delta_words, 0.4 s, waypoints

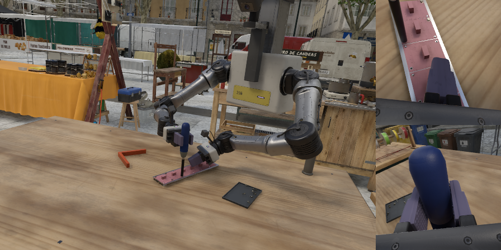R 20 333 938, 49 -2 -87, -87 1 -49, 31. L 58 456 1020, -83 48 -29, -32 0 95, 0. Base. Camera 501, 2 28 96, 100 -9 0

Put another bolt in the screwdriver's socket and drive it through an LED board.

R right 1 down 3 away 1 tipleft 1 close 31 L right 1 down 4 tipaway 0 B500500500
